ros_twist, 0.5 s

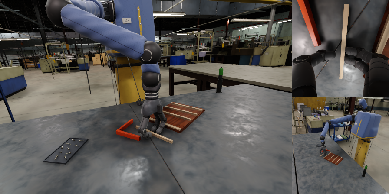R 821 -113 8, 1 -2 -100, -51 86 -3, 24, tips 0 -24 158, 15 22 160, -15 22 160. Base. Camera 1343 -292 374, -91 27 -31, 30 95 -6

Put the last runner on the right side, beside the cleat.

twist: {linear: {x: 0.008, y: -0.013, z: -0.003}, angular: {x: 0.00, y: 0.00, z: 0.00}}
gripper: {position: 0.024}
thumb: {thumb_x: 0.000, thumb_y: 0.000, thumb_z: 0.000}
index: {index_x: 0.000, index_y: 0.000, index_z: 0.000}
middle: {middle_x: 0.000, middle_y: 0.000, middle_z: 0.000}
cmd_vel: {linear: {x: 0.000, y: 0.000}, angular: {z: 0.000}}
